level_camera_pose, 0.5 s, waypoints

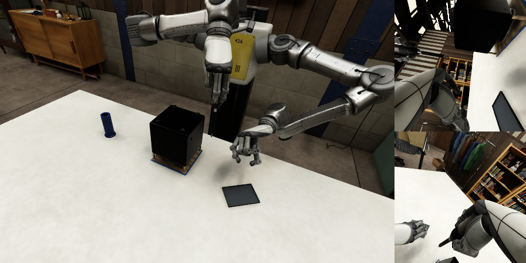R 76 259 496, -1 100 -1, -6 -1 -100, 27, tips 15 27 134, 26 70 135, 7 70 135, -12 47 60. L 191 473 447, -14 60 -79, 90 40 15, 24, tips 15 -23 122, 17 -79 123, 7 -47 80, -11 -43 71. Base. Camera 599, 4 62 79, 100 -7 0
R519565374499600499494499400027t500500500i500500500m500500500r500500500 L548618362486560421590540515024t500500500i500500500m500500500r500500500 B500500500

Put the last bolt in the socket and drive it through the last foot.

R496554382499600500502500400012t501530490i498487496m499486494 L557609358497586448563542566024m500499500r500499499
